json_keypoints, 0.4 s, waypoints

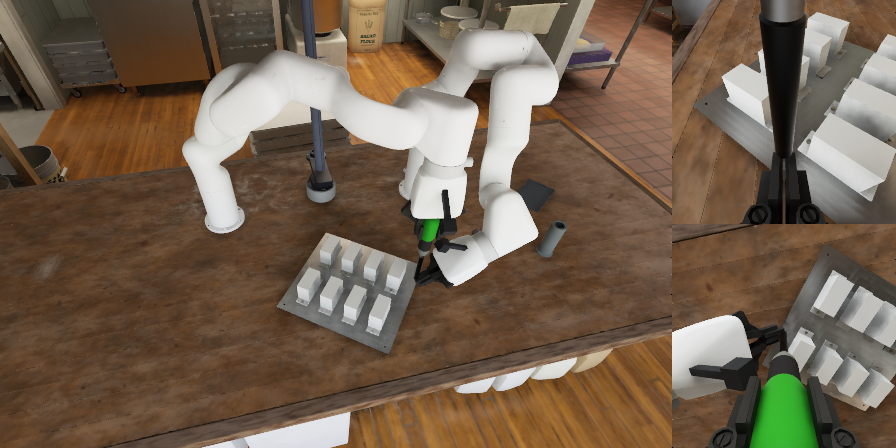R 480 151 1037, 8 -2 -100, -18 -98 1, 34. L 480 176 848, 0 -85 -52, -100 0 0, 2. Camera 989 -172 1624, -68 16 -71, 22 98 0
{"right": {"points": [471.1, 153.9, 1156.8, 485.3, 177.6, 1036.9, 475.5, 124.7, 1037.4]}, "left": {"points": [480.4, 277.8, 910.9, 469.2, 175.6, 848.0, 490.8, 175.6, 847.9]}}

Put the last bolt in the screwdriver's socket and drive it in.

{"right": {"points": [471.0, 153.8, 1156.6, 482.1, 161.2, 1036.9, 478.5, 141.5, 1037.0]}, "left": {"points": [480.1, 280.0, 911.7, 448.9, 177.9, 848.8, 510.5, 177.8, 848.6]}}
